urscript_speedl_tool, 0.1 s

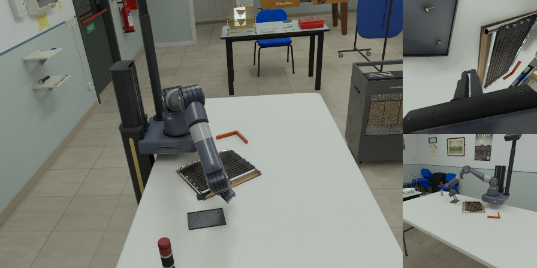R 1 921 1167, 8 75 66, -64 -47 61, 6. Base. Camera 986, -5 48 88, 100 10 0

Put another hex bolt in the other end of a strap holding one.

speedl(in_tool([-0.137, 0.095, 0.136, -0.23, 0.59, 0.69]), a=5)
rq_move(255)
set_base([0.000, 0.000, 0.00])
